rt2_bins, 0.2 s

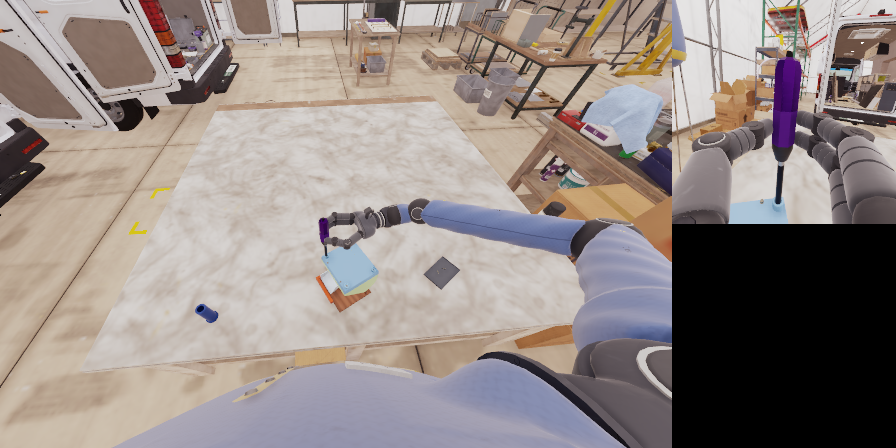R 577 -10 335, -30 95 4, 95 30 1, 23, tips 0 -24 176, 15 23 177, -15 22 178. Base. Head -4 51. Camera 131 -13 952, 62 -4 -78, -7 -100 0

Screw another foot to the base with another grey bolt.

0 128 128 128 128 128 128 240 128 128 128 128 128 128 128 128 128 128 128 128 128 128
